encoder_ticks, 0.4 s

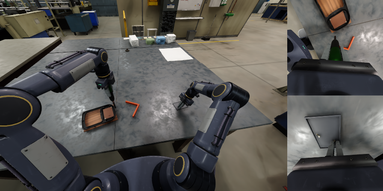R joints 31 45 4 71 -5 67 -127, 502 -401 18, -6 34 -94, -98 -18 -1, 6. L joints -16 28 8 73 -22 88 99, 495 121 281, 0 0 -100, 95 -31 0, 30. Torso joints 430. Base. Head -9 46. Camera 53 -14 685, 68 -11 -72, -16 -99 0
2406,2562,2092,2856,1990,2810,607,6,1860,2369,2141,2879,1795,3047,3170,30,430,0,0,2048,1945,2571

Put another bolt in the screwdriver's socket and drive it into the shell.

2406,2562,2092,2856,1990,2809,607,0,1860,2368,2141,2877,1795,3048,3170,0,430,0,0,2048,1945,2571
